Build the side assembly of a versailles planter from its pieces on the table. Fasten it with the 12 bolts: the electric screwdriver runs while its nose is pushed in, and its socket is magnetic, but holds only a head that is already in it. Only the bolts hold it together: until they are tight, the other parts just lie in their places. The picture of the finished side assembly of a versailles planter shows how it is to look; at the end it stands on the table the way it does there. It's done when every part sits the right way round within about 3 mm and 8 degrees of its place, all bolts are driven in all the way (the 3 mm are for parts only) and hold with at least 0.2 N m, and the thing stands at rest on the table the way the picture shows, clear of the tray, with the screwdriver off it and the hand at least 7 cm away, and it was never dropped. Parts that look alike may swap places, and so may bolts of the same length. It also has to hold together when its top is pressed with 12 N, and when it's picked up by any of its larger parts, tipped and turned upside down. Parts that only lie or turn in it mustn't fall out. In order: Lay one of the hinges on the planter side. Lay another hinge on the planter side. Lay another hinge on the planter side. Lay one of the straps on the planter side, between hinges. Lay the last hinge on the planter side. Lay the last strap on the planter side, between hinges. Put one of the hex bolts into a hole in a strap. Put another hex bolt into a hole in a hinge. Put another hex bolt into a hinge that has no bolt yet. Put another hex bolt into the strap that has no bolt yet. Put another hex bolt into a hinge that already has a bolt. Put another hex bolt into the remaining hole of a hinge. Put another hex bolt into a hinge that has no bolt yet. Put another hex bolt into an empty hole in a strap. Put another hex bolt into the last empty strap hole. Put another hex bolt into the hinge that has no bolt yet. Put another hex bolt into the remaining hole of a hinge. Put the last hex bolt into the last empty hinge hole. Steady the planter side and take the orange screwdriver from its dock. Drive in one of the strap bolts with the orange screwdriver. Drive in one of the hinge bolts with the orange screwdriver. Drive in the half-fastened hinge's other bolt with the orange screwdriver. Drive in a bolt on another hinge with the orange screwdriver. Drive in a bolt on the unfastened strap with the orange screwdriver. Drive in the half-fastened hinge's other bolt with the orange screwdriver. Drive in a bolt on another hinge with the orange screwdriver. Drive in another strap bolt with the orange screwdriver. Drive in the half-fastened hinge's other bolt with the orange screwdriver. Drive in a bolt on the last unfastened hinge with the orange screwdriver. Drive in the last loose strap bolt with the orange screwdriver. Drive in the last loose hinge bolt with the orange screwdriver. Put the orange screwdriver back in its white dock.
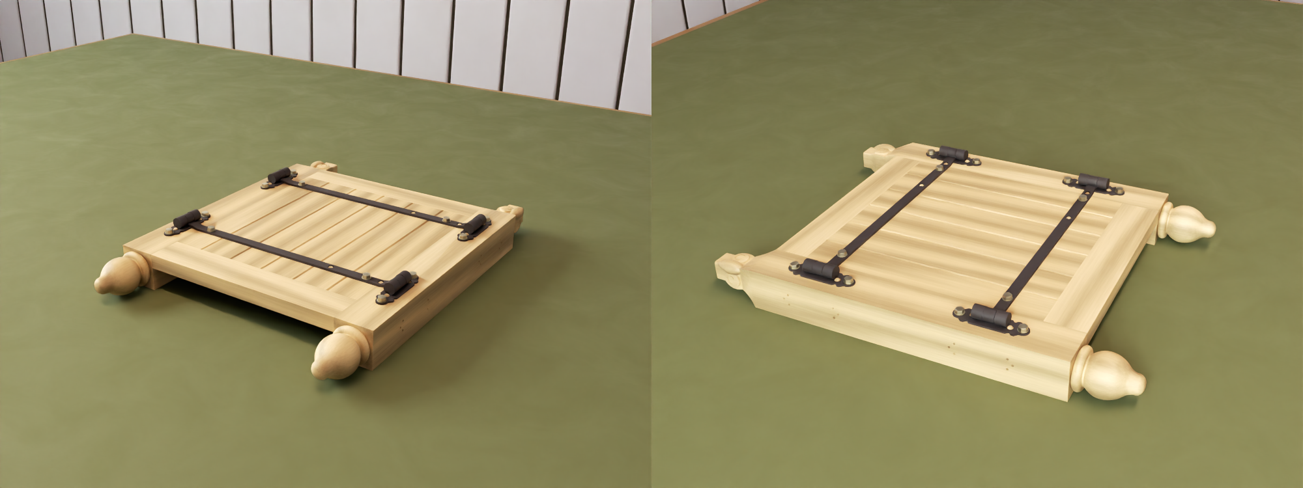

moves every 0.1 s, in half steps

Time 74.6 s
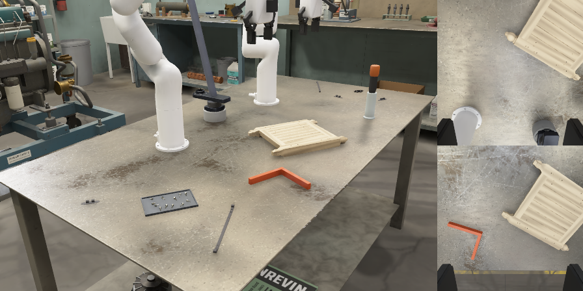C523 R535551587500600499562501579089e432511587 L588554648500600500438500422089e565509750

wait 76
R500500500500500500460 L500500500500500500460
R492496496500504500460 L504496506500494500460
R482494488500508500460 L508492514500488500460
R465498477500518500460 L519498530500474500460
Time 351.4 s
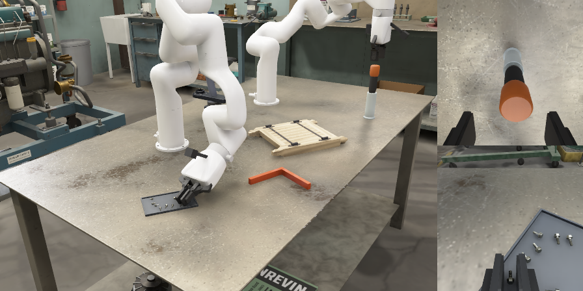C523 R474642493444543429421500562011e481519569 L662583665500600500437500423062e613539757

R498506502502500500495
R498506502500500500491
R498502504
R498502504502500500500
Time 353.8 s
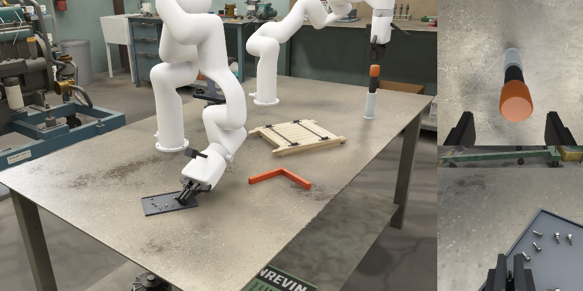C523 R474642494444543429421500562006e481519569 L662583665500600500437500423062e613539757

hold
hold
hold
hold
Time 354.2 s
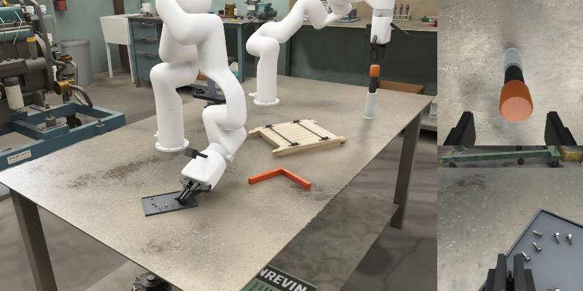C523 R474642494444543429421500562006e481519569 L662583665500600500437500423062e613539757

hold
hold
hold
hold
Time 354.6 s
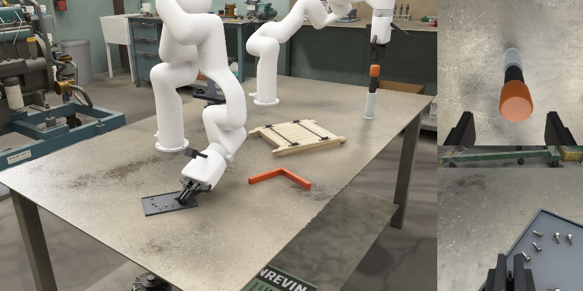C523 R474642494444543429421500562006e481519569 L662583665500600500437500423062e613539757

hold
hold
hold
hold
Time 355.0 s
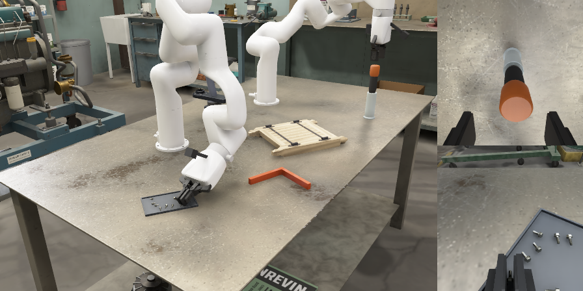C523 R474642494444543429421500562006e481519569 L662583665500600500437500423062e613539757

hold
hold
hold
hold
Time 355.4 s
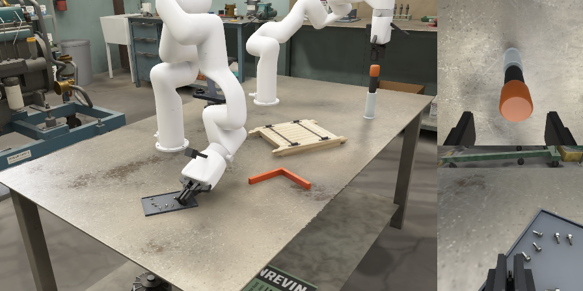C523 R474642494444543429421500562006e481519569 L662583665500600500437500423062e613539757

hold
hold
hold
hold
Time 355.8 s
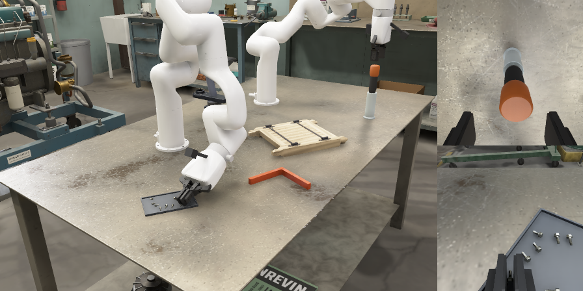C523 R474642494444543429421500562006e481519569 L662583665500600500437500423062e613539757

hold
hold
hold
hold
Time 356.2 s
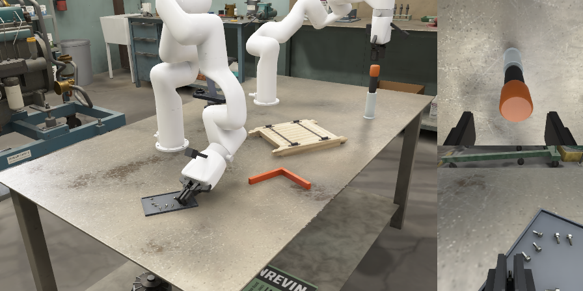C523 R474642494444543429421500562006e481519569 L662583665500600500437500423062e613539757

hold
hold
hold
hold
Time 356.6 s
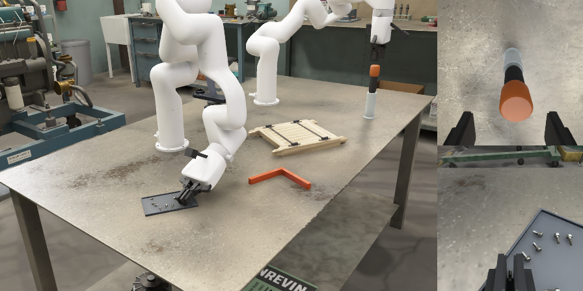C523 R474642494444543429421500562006e481519569 L662583665500600500437500423062e613539757

hold
hold
hold
hold
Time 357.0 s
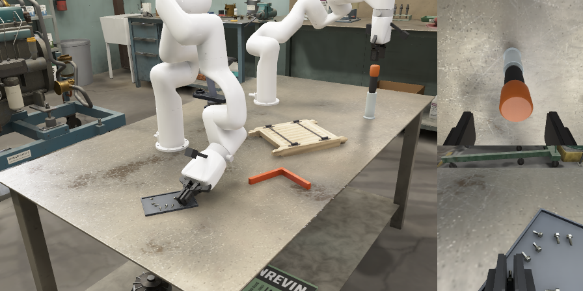C523 R474642494444543429421500562006e481519569 L662583665500600500437500423062e613539757

hold
hold
hold
hold
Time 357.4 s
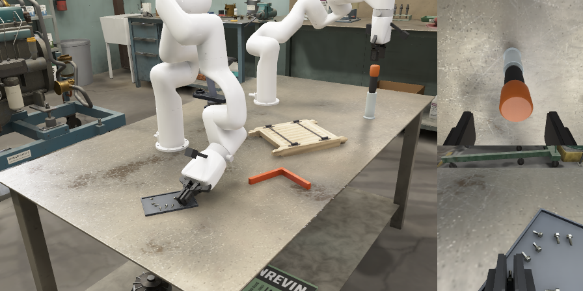C523 R474642494444543429421500562006e481519569 L662583665500600500437500423062e613539757

hold
hold
hold
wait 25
R498498502
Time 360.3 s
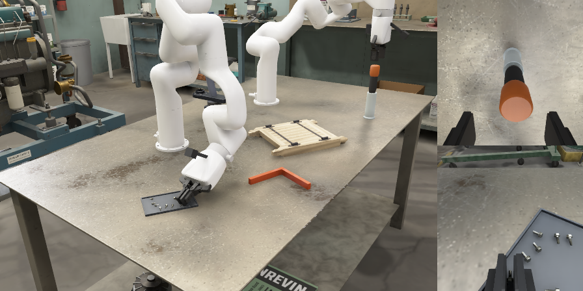C523 R474642494444543429421500562006e481519569 L662583665500600500437500423062e613539757

R500486502
R504468512
R517452530
R531450557
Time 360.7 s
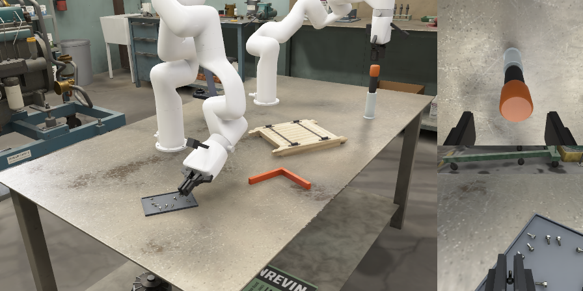C523 R476635498445544429421500561006e478515575 L662583665500600500437500423062e613539757

R544454577
R550462589
R554466593500504502500
R552472597
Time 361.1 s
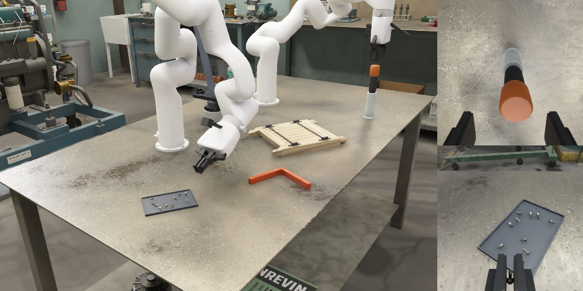C523 R486627516445543429421500562006e473510587 L662583665500600500437500423062e613539756

R552476597502504500500
R548480597504504498500
R552482595508502494500
R554484599514502490500
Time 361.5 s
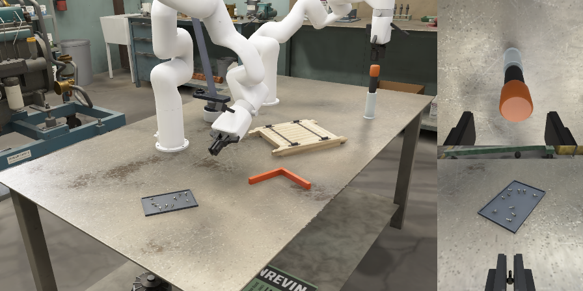C523 R497623537446548431421500562006e470508595 L662583665500600500437500423062e613539757

R554486599518504488500
R556488601520504484500
R557488605524502481500
R555490603526502479500
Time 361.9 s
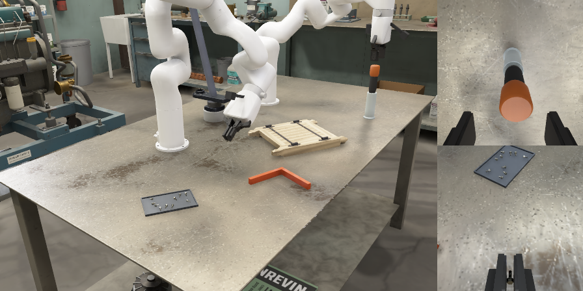C523 R508620558452564440422501563006e463506602 L662583665500600500437500423062e613539757

R554492601527502477500
R554496601531502475500
R559496603533502473500
R561500603535502471500
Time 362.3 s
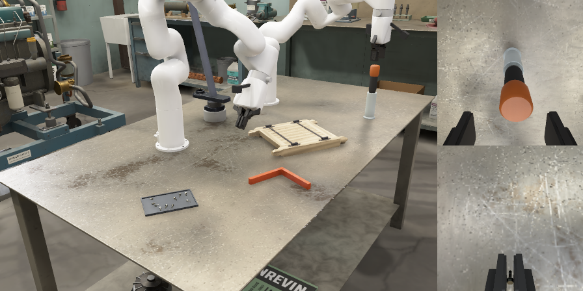C523 R520619580465582455423501564006e455506606 L662583665500600500437500423062e613539757

R557504603537502469500
R555506603537502467500
R557508603539502465500
R555512603541502465500
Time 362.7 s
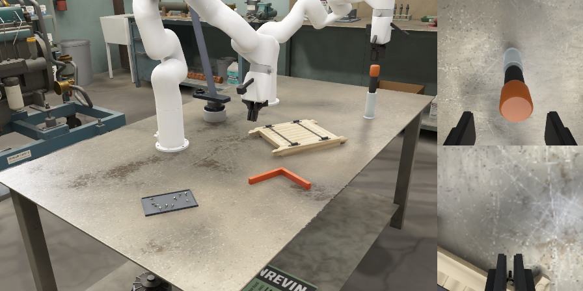C523 R531621602485597480424502565006e449506607 L662583665500600500437500423062e613539757

R552518599539502465500
R544522583535500469500
R536524565529500475500
R525522543522502481500
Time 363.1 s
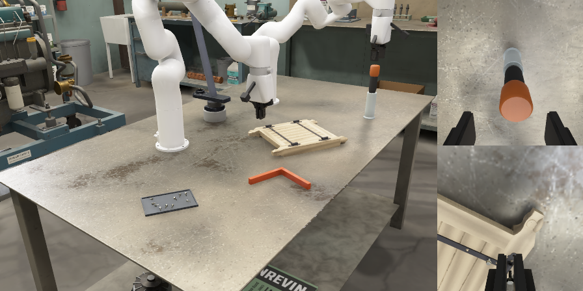C523 R539625618504600502424502565006e449506606 L662583665500600500437500423062e613539757

R517520530514502486500
R510518520510502490500
R506516510
R502514504502500498500
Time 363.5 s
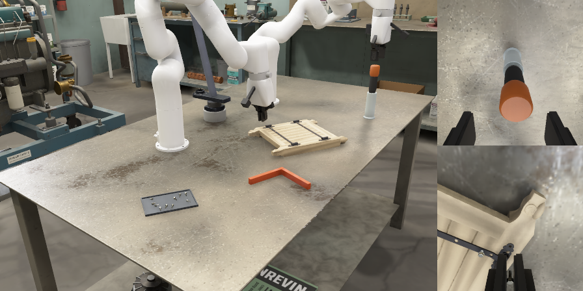C523 R541629621510599507425503566006e453506606 L662583665500600500437500423062e613539757

hold
hold
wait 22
R498504498
R498508496500500502500
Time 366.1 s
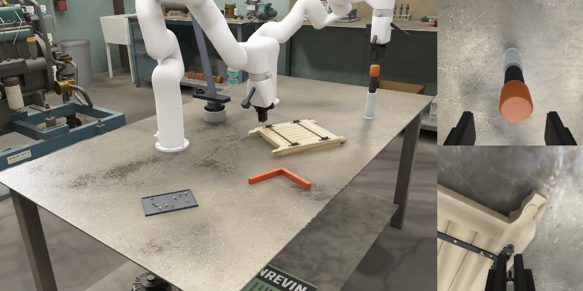C523 R541629621510599507425503566006e453506606 L662583665500600500437500423062e613539757

R496510494
R496510494500500502500
R496512494
R496512496
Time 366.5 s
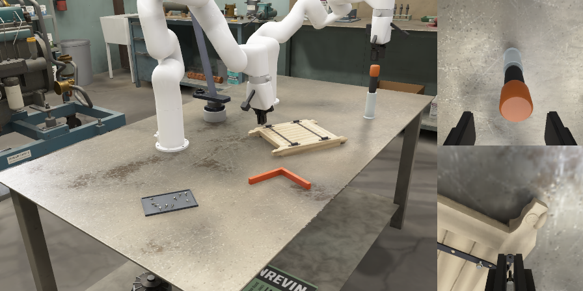C523 R540631620508599507425502566006e455506605 L662583665500600500437500423062e613539757

R498510498
R496510498
R498510500
R500508500
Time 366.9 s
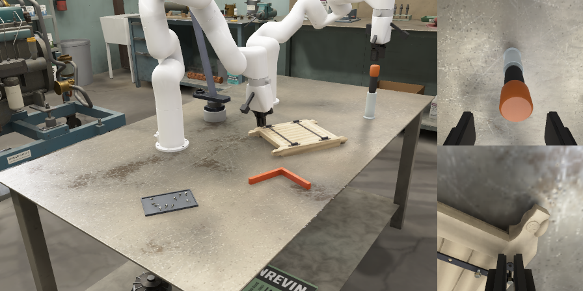C523 R540634620509599507425502566006e457506605 L662583665500600500437500423062e613539757

R500506500
R502504500
hold
R500502500
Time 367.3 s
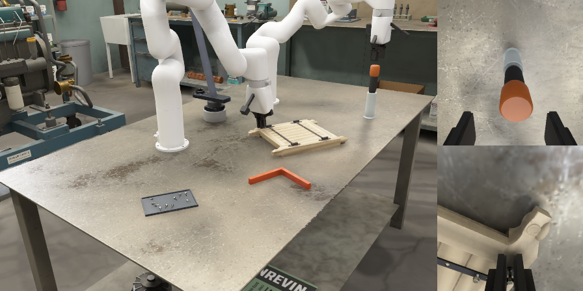C523 R540635620508599507425502566006e458506605 L662583665500600500437500423062e613539757

hold
R500502500
R500502500
R500504500
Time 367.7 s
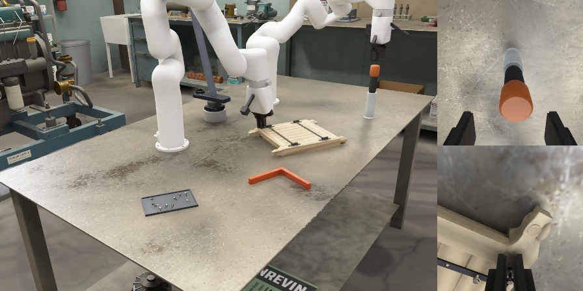C523 R540635620509599507425502566006e459506605 L662583665500600500437500423062e613539757

hold
hold
R500504500
hold
